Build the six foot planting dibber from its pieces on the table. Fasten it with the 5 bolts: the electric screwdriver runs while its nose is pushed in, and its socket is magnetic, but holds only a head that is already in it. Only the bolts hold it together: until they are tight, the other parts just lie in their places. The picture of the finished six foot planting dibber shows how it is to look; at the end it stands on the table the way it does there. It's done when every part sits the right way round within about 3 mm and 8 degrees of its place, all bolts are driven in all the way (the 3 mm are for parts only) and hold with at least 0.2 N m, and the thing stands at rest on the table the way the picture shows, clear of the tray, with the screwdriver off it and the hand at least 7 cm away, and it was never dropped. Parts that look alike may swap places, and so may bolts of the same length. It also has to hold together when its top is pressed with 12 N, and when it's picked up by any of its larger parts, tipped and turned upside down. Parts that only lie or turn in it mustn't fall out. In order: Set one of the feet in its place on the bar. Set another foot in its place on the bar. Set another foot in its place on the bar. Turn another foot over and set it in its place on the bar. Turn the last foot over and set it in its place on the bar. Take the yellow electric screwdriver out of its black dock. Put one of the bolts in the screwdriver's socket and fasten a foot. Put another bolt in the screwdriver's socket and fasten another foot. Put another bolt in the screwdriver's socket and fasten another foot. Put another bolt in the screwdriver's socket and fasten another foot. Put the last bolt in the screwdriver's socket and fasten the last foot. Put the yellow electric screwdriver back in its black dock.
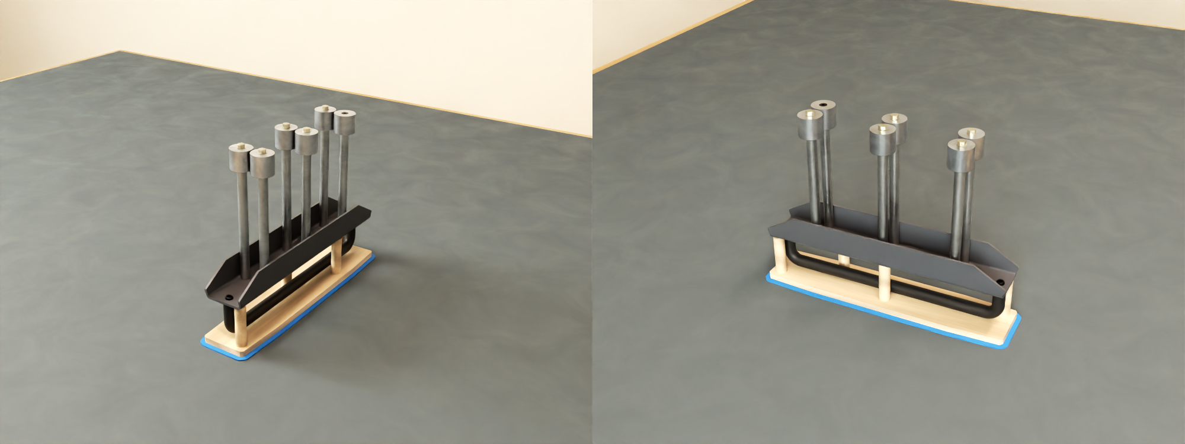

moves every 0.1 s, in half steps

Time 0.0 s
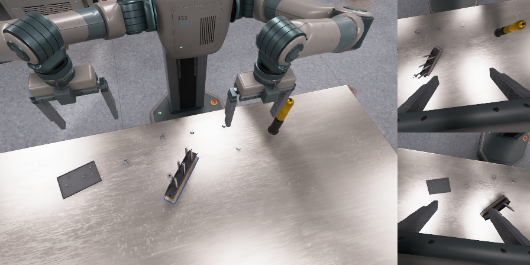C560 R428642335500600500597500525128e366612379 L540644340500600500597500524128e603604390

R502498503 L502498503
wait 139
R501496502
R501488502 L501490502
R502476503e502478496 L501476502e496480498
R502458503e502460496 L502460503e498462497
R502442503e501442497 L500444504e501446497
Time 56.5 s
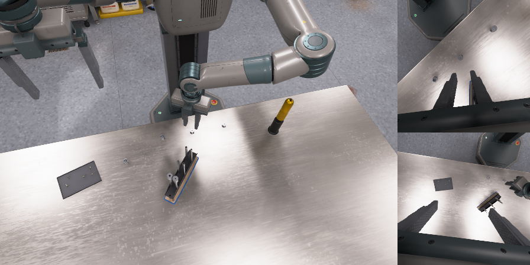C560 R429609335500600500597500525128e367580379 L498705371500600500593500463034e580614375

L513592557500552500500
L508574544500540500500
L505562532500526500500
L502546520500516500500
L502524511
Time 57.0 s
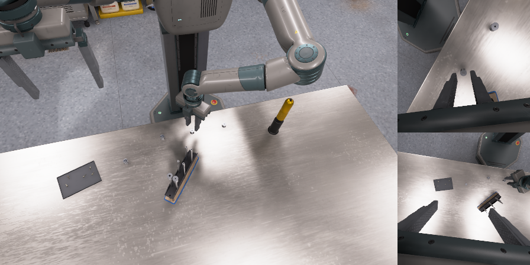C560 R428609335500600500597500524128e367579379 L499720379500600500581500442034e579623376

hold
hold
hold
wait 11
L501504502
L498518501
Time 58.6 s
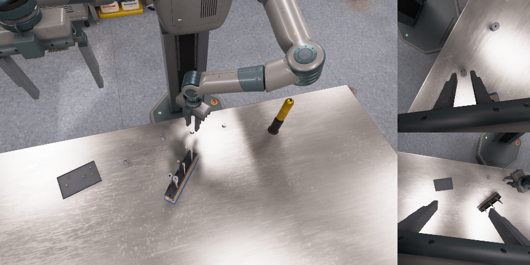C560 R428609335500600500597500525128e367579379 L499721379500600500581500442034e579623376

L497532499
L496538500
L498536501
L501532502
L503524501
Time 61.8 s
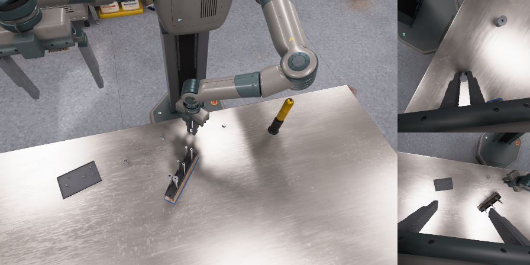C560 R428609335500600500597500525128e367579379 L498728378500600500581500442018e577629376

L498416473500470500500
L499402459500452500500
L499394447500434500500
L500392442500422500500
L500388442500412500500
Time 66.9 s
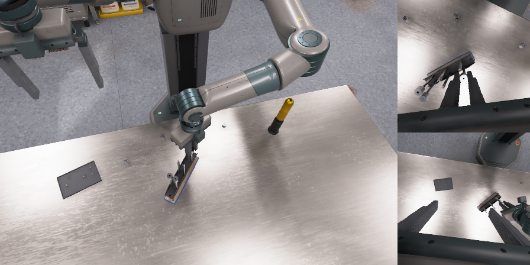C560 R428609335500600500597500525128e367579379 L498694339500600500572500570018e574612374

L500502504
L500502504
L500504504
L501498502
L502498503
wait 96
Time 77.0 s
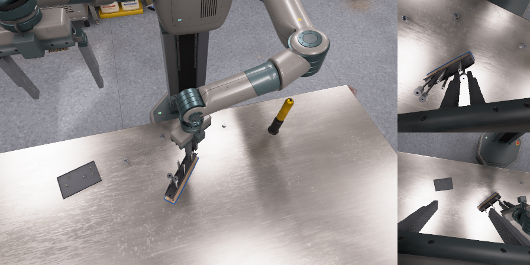C560 R428609335500600500597500525128e367579379 L498695339500600500572500570018e574612374

L499498503500500500515
L499498503500500500512
hold
L502498503
L502494503
L502486503
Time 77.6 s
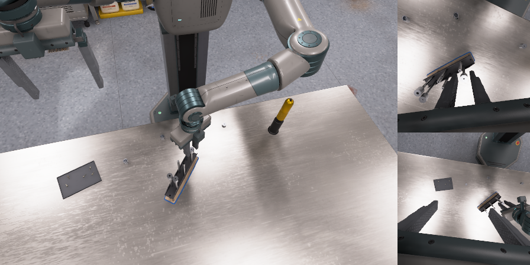C560 R428609335500600500597500525128e367579379 L498695339500600500572500570030e574612374

L502470503
L503450505500504500500
L514440520500512500500
L537444548500526500500
L558462575500542500500
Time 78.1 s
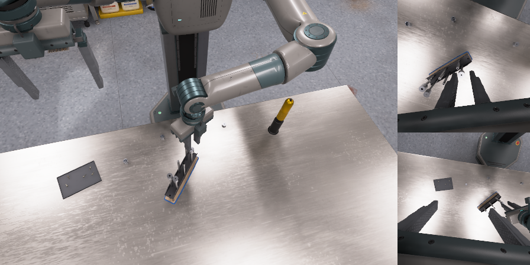C560 R428609335500600500597500525128e367579379 L500686342500600500576500565030e578606375

L572484594500556500500
L574512598500566500500
L572540594502574499500
L566564589502580499504
L562578584502582499500
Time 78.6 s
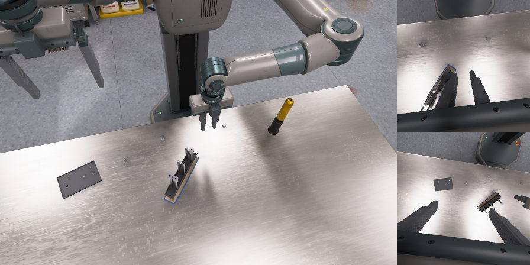C560 R429609335500600500597500525128e367579379 L514689360500600499597500523032e596607380

L559584581502582499500
L557586580502582499500e552544525
L555586581502578499500
L554584580502572499500
L551578574500562500500
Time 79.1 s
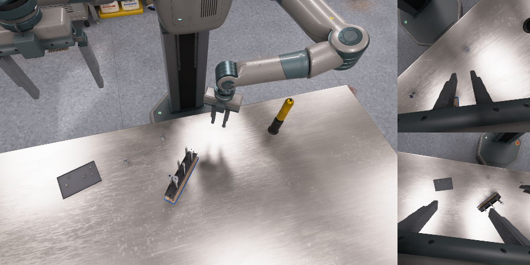C560 R429609335500600500597500525128e366579379 L526707377500600500594500465034e607617385

L548568562500550500500
L538558549500536500500
L526548536500524500500
L515536526
L506520515500506500500
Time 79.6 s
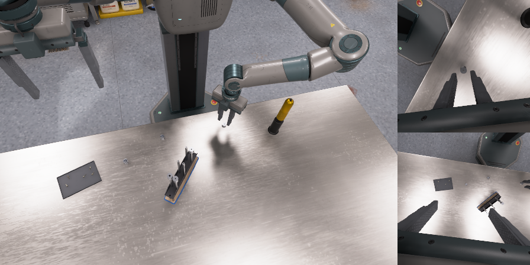C560 R429609335500600500597500525128e366579379 L533720386500600500581500442034e613624390

hold
hold
hold
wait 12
L501502502
L503516501
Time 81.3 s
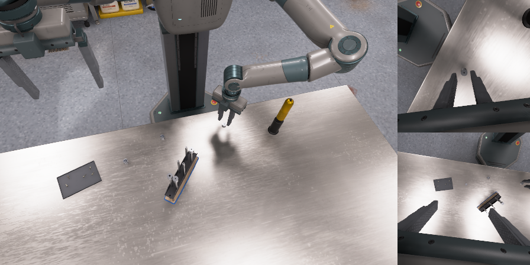C560 R428609335500600500597500525128e366579379 L534721387500600500581500441034e613625390

L503528501
L505534501
L504532502
L504528502
L501522502
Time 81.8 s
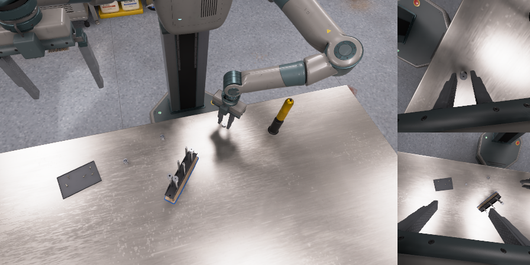C560 R429609335500600500597500525128e366579379 L534728387500600500581500441034e613630391

hold
hold
L501500502
L501500502500500500466
hold
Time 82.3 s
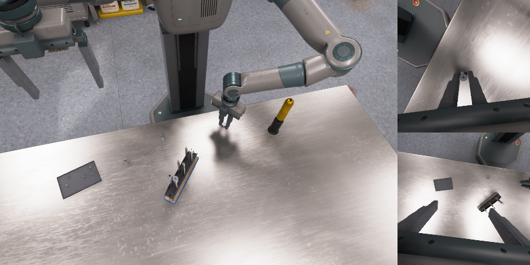C560 R428609335500600500597500525128e366579379 L534729387500600500581500441018e613631391

hold
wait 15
L501494502500498500500
L498474497500494500500
L491450489500486500500
L478422471500470500500
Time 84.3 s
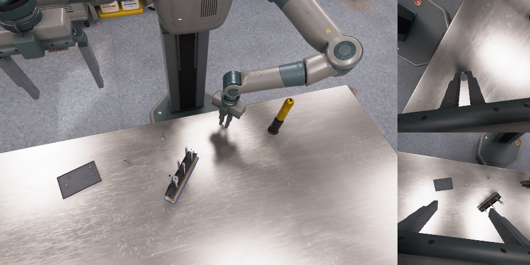C560 R429609335500600500597500525128e366579379 L533726386500600500583500444018e613629390

L464404454500452500500e473446474
L448396440500434500500
L441396432500422500500
L436396431500412500500
L436398431500406500500
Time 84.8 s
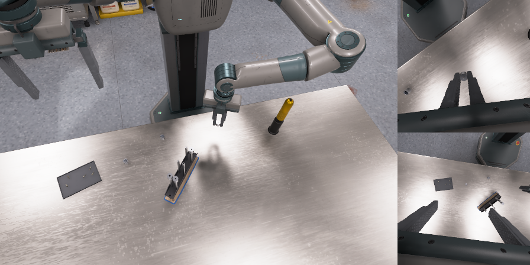C560 R428609335500600500597500525128e366579379 L523705374500600501599500487018e605618384

L437400433498402501500
L437404433498400501500e437448472
Re502502496 L433406430498400501500
L430414425498402501500
L423440418498410501500e412470473
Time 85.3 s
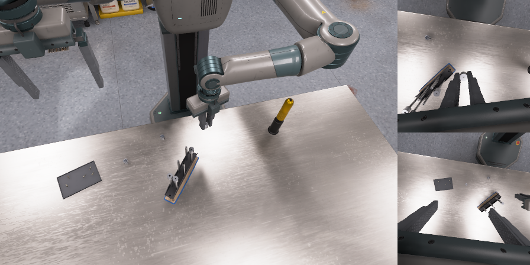C560 R428609335500600500597500525128e366579379 L509686359500600501583499556018e591608378

L422464411498418501500
L428492417498434501500
L440512431498450501500
L459524454498466501500
L478530474497478499500
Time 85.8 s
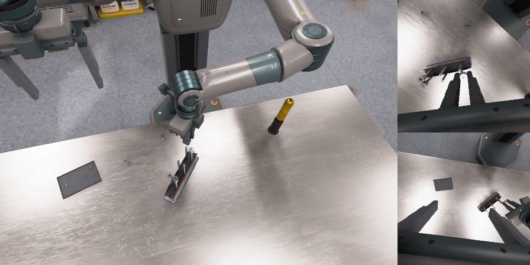C560 R428609335500600500597500525128e366579379 L495683342500600501548499588018e573607374

L491522489
hold
L500502500
hold
hold
hold
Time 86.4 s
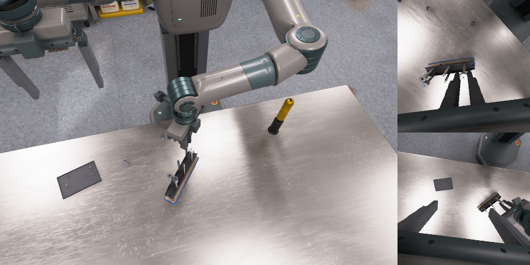C560 R428609335500600500597500525128e366579379 L493686340501600500544500590018e571609373

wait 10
L502500503
L502506503
L502510503
L502512503
L502512503
L502512503
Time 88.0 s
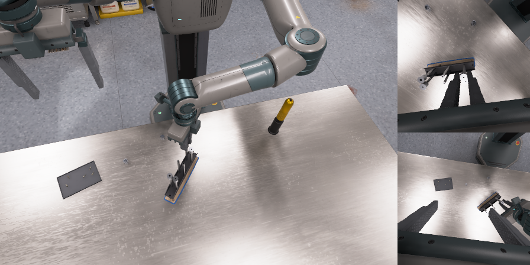C560 R428609335500600500597500525128e366579379 L493688341501600500544500590018e571610373

L502512503
L502512503
L502512503
L501510502
L503510501
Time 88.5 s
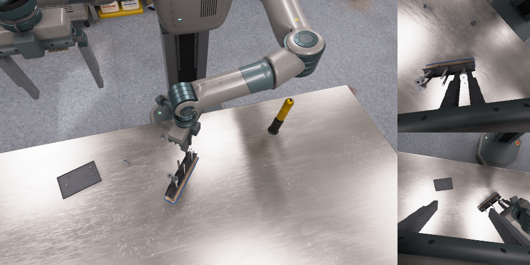C560 R428609335500600500597500525128e366579379 L493691341501600500544500590018e571612373

L503508501
L503508501
L504506502
L504504502
L502504503
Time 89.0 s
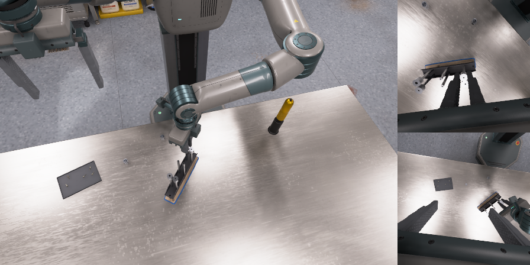C560 R428609335500600500597500525128e366579379 L494693340501600500544500590018e571613373

hold
L502502503
L501502502
L499502503
L499502503
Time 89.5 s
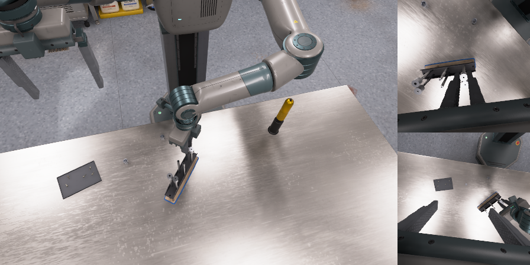C560 R428609335500600500597500525128e366579379 L494694341501600500544500590018e571614373

L502498503
L502498503
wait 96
L501498502500500500515
L501498502500500500512
hold
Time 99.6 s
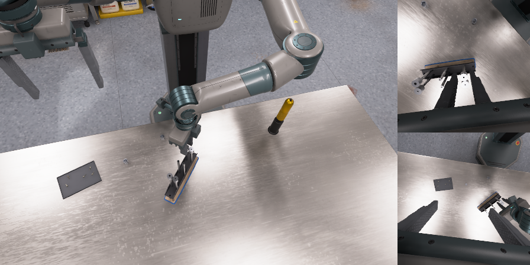C560 R428609335500600500597500525128e366579379 L494694341501600500544500590030e571614373

hold
R502496503 L502496503
R502490503500504500500 L502488503
R503496505500512500500e503490501 L504474502
R501530509501534502500e490490515 L508456505498502501500
R499574514504554502500e479494524 L519440509498504501500
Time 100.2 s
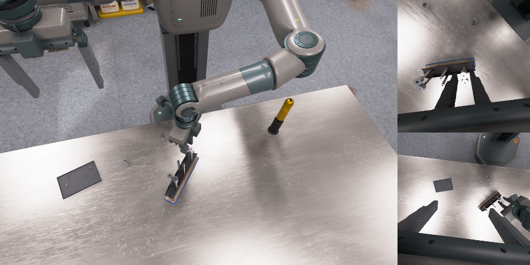C560 R429610336500600500598500518128e366578380 L494691341500600500544500590030e572611373

R500610516505576504500 L551430519497508502500
R503626517506588506500e482526508 L582428528497514502500
R509632511507600508500 L607432536497518502500
R512634509507606508500 L620438543496522500500
R509632511506612510500e500536488 L626444544494524501500
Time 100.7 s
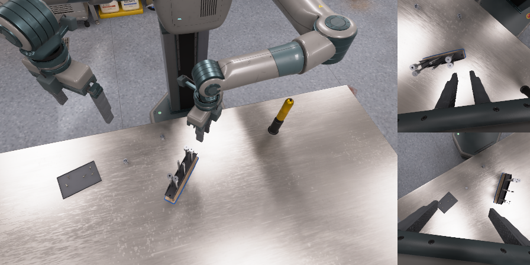C560 R429636338497600506589505455128e363583382 L510677346499600497553503585030e590602378

R504628514504614511460 L626452544493526500500
R502624515504614514460 L626462544493528500500
R505620513502612515460 L629470542493530500500
R506622510501612518460e515530475 L634484542492530498500
R508622509502612520460 L638492544492532498500
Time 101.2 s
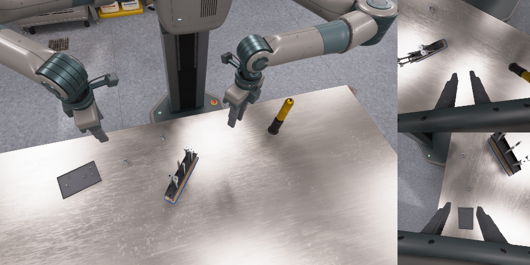C560 R430663340494599513526514405050e363590378 L537669354497600491569509572030e618599392

R506624510501614521484 L639498543492532498500e620504601
R503626510499612522500e526536469 L639498543490532499500
R503626510497610523500 L637494542490530499500
R505626509498608524500 L635488543491530496500
R505626509497600523500 L636490541491530496500
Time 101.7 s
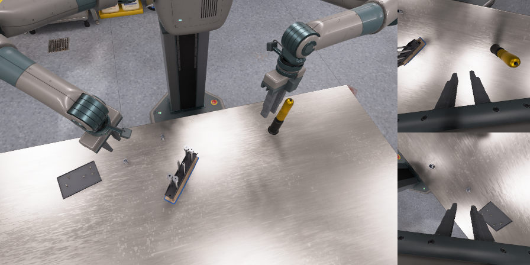C560 R431690341491598520446512417034e369598372 L566668363495599484584513553030e643600416

R506626510497590523500 L635494536491530496500e582510631
R503614510497574518500 L635496536491528496500
R504598511497556515500 L634496537491526496500
R503580510496538509500 L631500541492524495500
R503558505497524506500 L627502541492522495500
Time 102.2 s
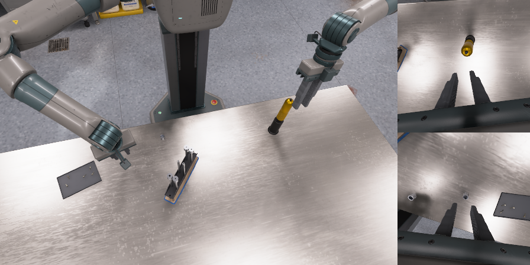C560 R432713343489596524411502455034e375607365 L594668370493597478593514534030e658603445

R502534503 L615502537494518497500
L598500533495514496500
L578498526496510498500
L559498521
L536498514499504498500
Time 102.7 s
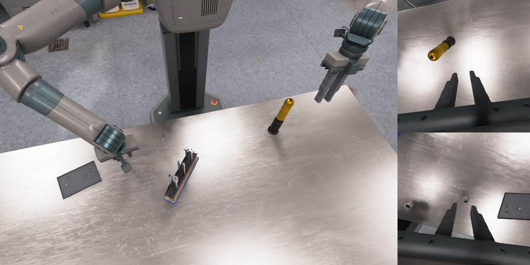C560 R432718343489596524409500460034e376609365 L614668376492597476596514524030e663605466

hold
hold
hold
R498498501
hold
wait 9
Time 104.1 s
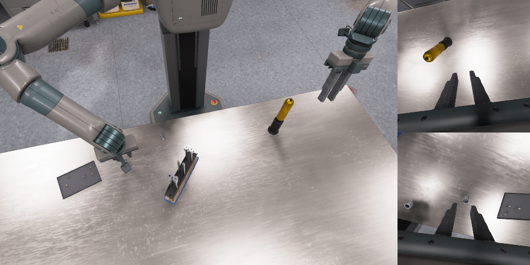C560 R432718343489597524409500459034e376609365 L616668377493597476597513523030e664605468

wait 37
R498504501505500501500
R496516500522500510500
R495528499542500519500
R498534497556500525500
R501532497559500525500
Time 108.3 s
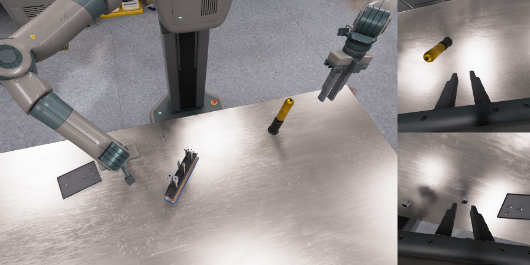C560 R431722343481589542409500459034e388614357 L616668377493597476597513523030e664605468

R502532499553500522500
R502530503542500519500
R500526504526500513500
R499520505
hold
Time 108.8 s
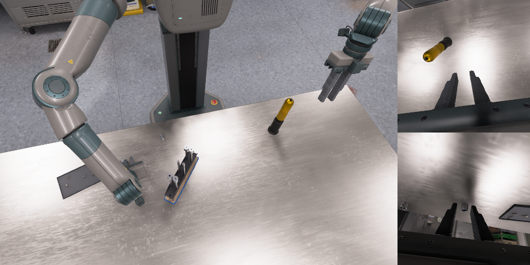C560 R432728343472570565408501460034e408628350 L616668377493597476597513523030e664605468

R498504501498500501466
hold
hold
hold
hold
R498500501
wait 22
R498496501499498498500
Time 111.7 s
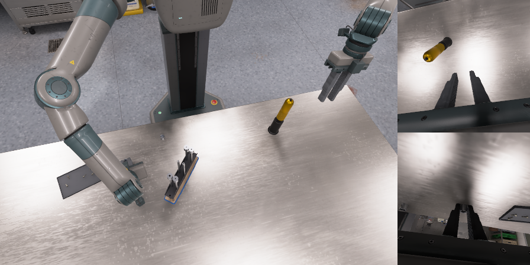C560 R432729343472570565408500460018e408628350 L616668377493597476597513523030e664605468

R499476503499496491500
R500458504500490477500
R506452503498478450500
R515462505496466426500
R521476504491458410500e399480546
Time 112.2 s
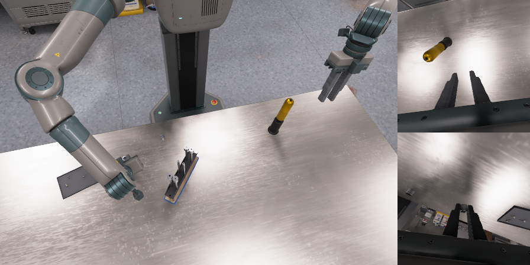C560 R433722343482577561416520450018e397622354 L616668377493597476597513523030e664605468

R525486506486452406500
R526494508482450406500
R528498509476448408500
R527502510469448409500
R527504510465448409500
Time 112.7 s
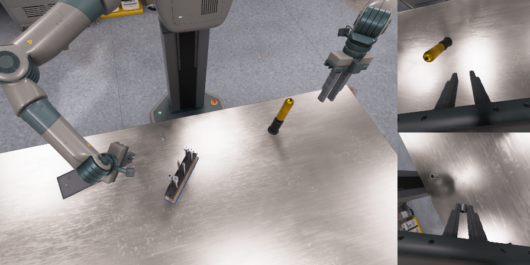C560 R439721344517585549467552421018e376623366 L616668377493597476597513523030e664605468

R524508509460448412500
R526512508455450415500
R525518506448452419500
R523522507445454423500
R516528507451462436500
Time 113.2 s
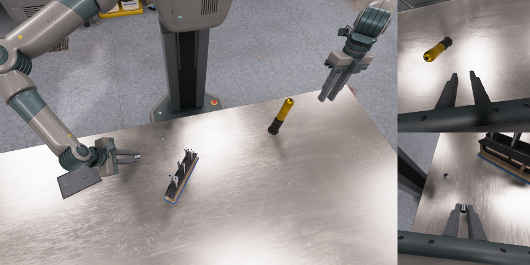C560 R444724345552578535526524407018e363630381 L616668377493597476597513523030e664605468

R508532505461474453500
R504524502477486472500
R501512502487494487514
R501502502495498496511
hold
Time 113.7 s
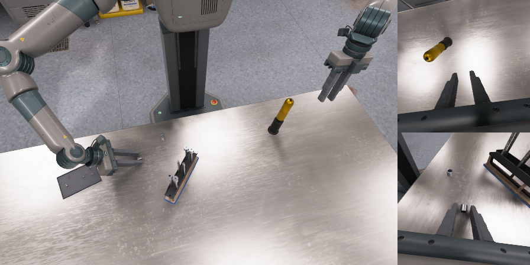C560 R445728346565571528540500408029e360635386 L616668377493597476597513523030e664605467

hold
R498498501500500504500e503492489
R499498503494500517500
R499496503485500534500
R502494503477498551500
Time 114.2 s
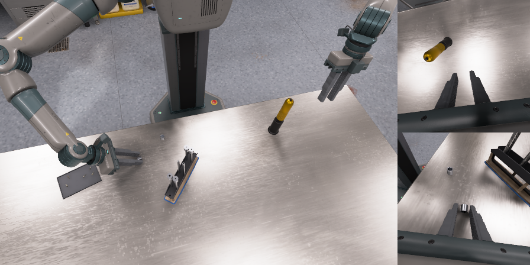C560 R445728346559577526540500408029e359632385 L616668377493597476597513523030e664606467

R501496502472498563500
R502496499470500571500
R501496497466500576500
R497498495462500581500
R495498496461500583500
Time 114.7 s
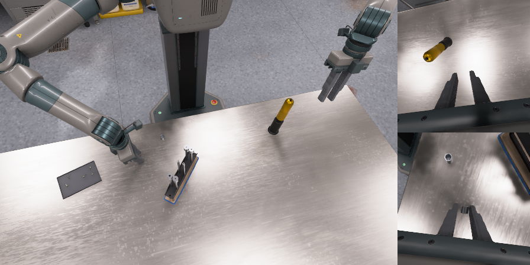C560 R445728346513599507541501409029e367625374 L616668377493597476597513523030e664606467

R494498494460502586500e643516392
R494498494459502584500
R495498496462500581500
R495498499466500576500
R495496499470500567500
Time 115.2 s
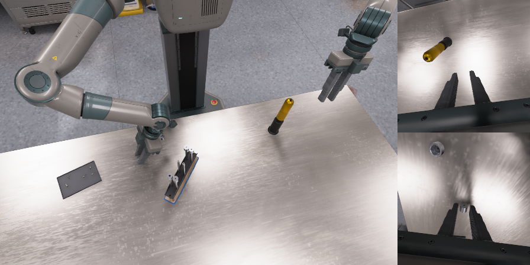C560 R444728345456588481540500408029e398630355 L617668377493597476597513523030e664605467

R496496500475500556500
R497498502483500538500
R497500502492500521471
R497500502
hold
